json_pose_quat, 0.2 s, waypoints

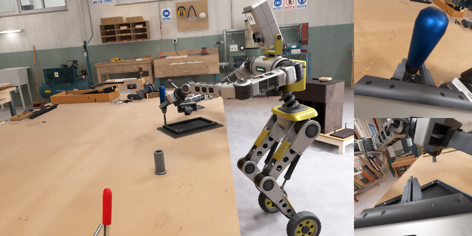R 530 -29 99, 8 100 0, 100 -8 0, 2. L 668 -62 141, 57 -63 -52, -74 -67 0, 34. Base. Camera 937 1622 521, -19 -95 -26, -97 22 -8
{"right": {"position": [0.530, -0.029, 0.099], "rotation": [0.479, -0.519, -0.479, -0.521], "gripper": 0.002}, "left": {"position": [0.668, -0.062, 0.141], "rotation": [0.199, 0.796, -0.355, 0.448], "gripper": 0.034}, "base": [0.000, 0.000, 0.000]}

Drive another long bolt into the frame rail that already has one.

{"right": {"position": [0.531, -0.029, 0.099], "gripper": 0.004}, "left": {"position": [0.669, -0.062, 0.135], "rotation": [0.198, 0.798, -0.355, 0.444], "gripper": 0.024}}
